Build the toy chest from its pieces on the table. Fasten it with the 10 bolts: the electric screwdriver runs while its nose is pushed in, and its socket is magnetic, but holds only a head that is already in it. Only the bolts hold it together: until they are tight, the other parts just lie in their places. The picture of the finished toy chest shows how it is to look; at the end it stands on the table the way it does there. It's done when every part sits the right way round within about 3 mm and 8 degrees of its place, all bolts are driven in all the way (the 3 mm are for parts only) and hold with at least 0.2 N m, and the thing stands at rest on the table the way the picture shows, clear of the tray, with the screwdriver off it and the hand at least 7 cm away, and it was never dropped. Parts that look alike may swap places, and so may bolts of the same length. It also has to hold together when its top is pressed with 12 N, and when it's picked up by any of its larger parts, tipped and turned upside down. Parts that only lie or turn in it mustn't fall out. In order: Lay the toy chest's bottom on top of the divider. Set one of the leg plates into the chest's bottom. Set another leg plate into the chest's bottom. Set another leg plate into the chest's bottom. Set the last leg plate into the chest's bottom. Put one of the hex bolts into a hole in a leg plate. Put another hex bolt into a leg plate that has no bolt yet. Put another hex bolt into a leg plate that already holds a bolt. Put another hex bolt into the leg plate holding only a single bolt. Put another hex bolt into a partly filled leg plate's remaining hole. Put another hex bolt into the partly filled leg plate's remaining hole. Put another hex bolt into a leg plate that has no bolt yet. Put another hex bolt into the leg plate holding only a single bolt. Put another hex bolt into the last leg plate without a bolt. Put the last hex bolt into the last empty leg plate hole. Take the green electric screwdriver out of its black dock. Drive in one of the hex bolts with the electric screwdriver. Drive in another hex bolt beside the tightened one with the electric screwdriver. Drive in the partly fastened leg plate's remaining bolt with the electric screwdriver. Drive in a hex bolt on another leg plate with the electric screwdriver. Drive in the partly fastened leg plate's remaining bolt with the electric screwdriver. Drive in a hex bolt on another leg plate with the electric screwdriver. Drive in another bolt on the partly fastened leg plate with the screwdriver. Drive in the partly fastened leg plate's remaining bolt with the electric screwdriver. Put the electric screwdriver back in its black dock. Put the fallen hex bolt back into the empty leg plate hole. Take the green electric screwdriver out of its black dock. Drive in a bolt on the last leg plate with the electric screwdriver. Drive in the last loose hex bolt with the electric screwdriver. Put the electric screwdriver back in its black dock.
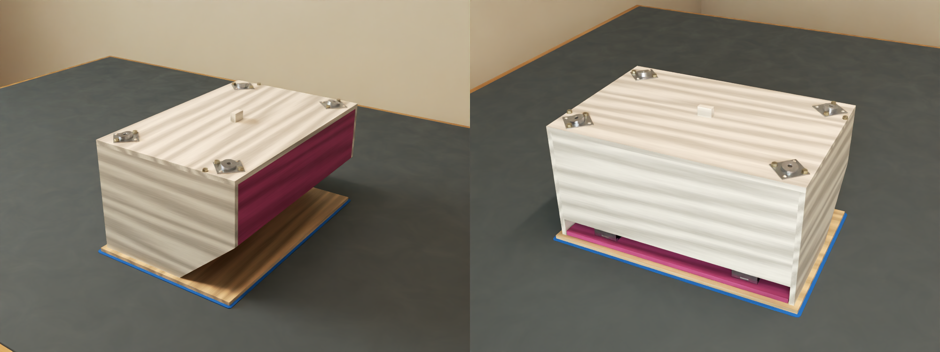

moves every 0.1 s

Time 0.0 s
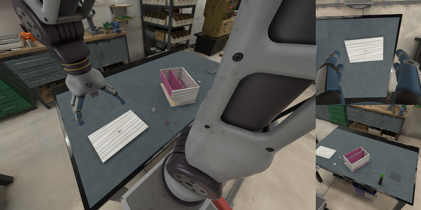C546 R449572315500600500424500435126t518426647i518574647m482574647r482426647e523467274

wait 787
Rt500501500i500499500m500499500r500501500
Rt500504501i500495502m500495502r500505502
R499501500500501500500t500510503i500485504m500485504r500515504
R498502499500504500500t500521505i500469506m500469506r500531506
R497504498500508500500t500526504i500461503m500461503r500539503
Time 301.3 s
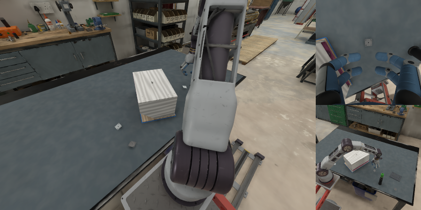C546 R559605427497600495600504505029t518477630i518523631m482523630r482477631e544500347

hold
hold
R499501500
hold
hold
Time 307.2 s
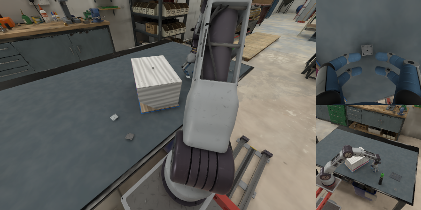C545 R557600425497600495600504505029t518477630i518523631m482523630r482477631e540496346

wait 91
R500502500
R501504500
R501509499
R502512499500499500500
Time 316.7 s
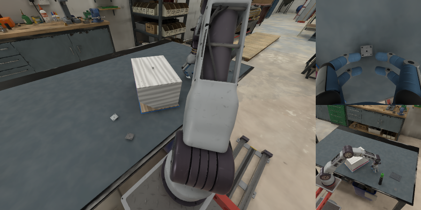C545 R557603425497600495600504505029t518477630i518523631m482523630r482477631e541496347

R501513499
R501510500
R500507500
R500504500
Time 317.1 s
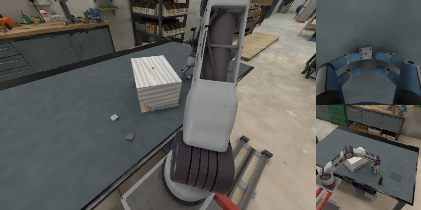C545 R558607425497600495600504506029t518477630i518523631m482523630r482477631e541498348

R499503500
R499503500
R500503500
R500502500
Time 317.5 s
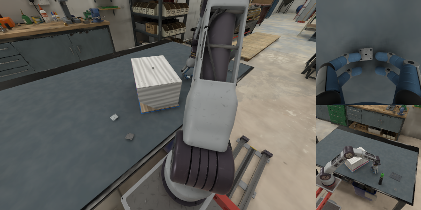C545 R557608425497600495600504506029t518477630i518523631m482523630r482477631e541498349

R500502500
R499502499
R498502499
R498502500
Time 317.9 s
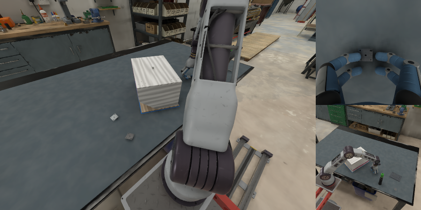C545 R557608425497600495600504506029t518477630i518523631m482523630r482477631e541498349

R499502500
R500502500
hold
hold
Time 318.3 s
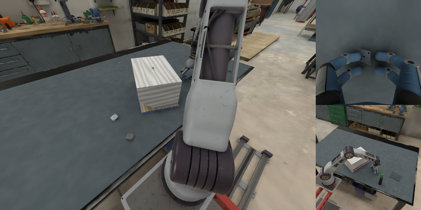C545 R557609425497600495600504506030t518477630i518523631m482523630r482477631e541498349

R499501500
Rt500502500i500499500r500501500
R498501500i500498499m500499500r500502499
R498500500t500505499i500494498m500495498r500506498
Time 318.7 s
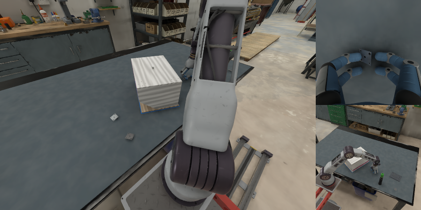C545 R556609425497600495600504506027t518479630i518522631m482522630r482479630e541498349

R497500500i500494498m500494498
R497500500i500495498r500504498
R497500500t500503499i500496498m500496499r500504498
R497500500t500504499i500496499m500496499r500504499
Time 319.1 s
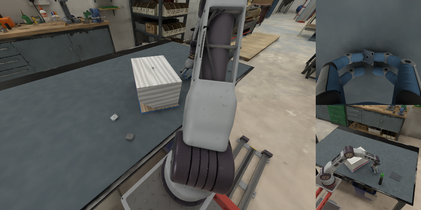C545 R555609425497600495600504506016t518483629i518515628m482516628r482484628e540498349

R497498500t500504499i500495499m500495499r500505499
R496496500t500498502i500503503m500502503r500497503
R496495500m500503503r500496503
R495495499
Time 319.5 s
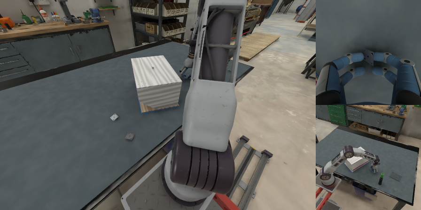C545 R554608425497600495600504506018t518483630i518517631m482516631r482483630e540498349

R494495499
R493495500m500501500
R493497500
R493498499
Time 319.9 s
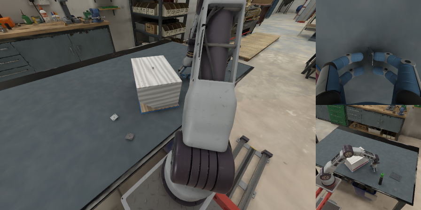C545 R551606425497600495600504506019t518482631i518518631m482517631r482483631e538496348

R492499499
R492499500
R491500500
R491500499
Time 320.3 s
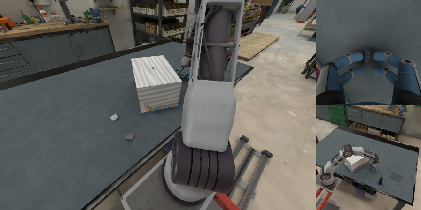C545 R547606424497600495600504506019t518482631i518518631m482517631r482483631e537496347

R492500499t500499500i500501500m500502500r500498500
R494499499
R496498500m500501500
R498495500
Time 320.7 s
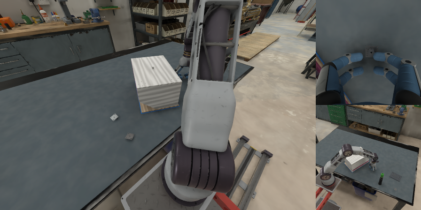C545 R545605424497600495600504506021t518481631i518518631m482519631r482481631e535495347

hold
R500497500
hold
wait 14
R500500500500497500500
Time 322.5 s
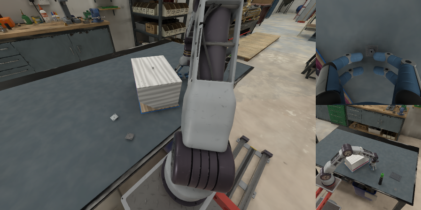C545 R545604424497600495600504506021t518481631i518518631m482519631r482481631e535495347

R500499501500492500500
R501498502501484500500
R503498503502476500500
R504497503502469501500
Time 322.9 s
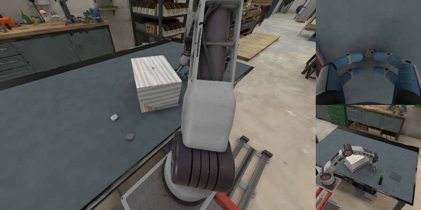C545 R546604425498600496597504526021t518481631i518518631m482519631r482481631e535495346

R505497504502465501500
R505498504502462501500
R506499505502462500500
R506499505502462500500
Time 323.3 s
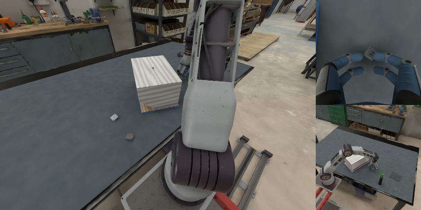C545 R548603427498600497572503570021t518481631i518518631m482519631r482481631e536495347

R507499505502462500500
R506499504502461500500
R506500504502462500500
R505500503501466500500
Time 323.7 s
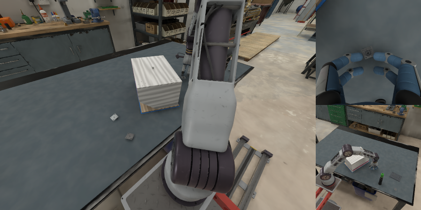C545 R550603428499600500526501597021t518481631i518519631m482519631r482481631e537495347

R505501502501471500500
R503501502501479500500
R501501502501488500500
R500501501500495500500
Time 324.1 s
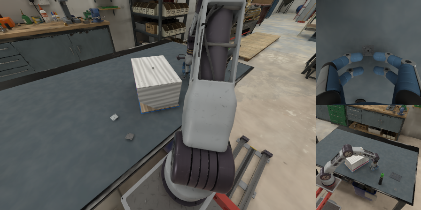C545 R552603429500600501495499600021t518481631i518519631m482519631r482481631e537496347

hold
hold
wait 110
R500501500
R500503500
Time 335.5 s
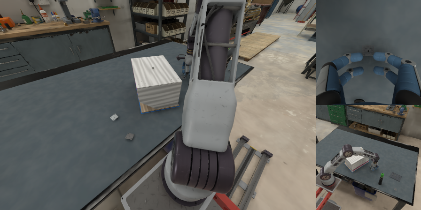C545 R552603429500600501494499600021t518481631i518519631m482519631r482481631e537496347

R500506500m500499500r500501500
R500510500500501500500
R499512500500502500500
R499512500t500501500
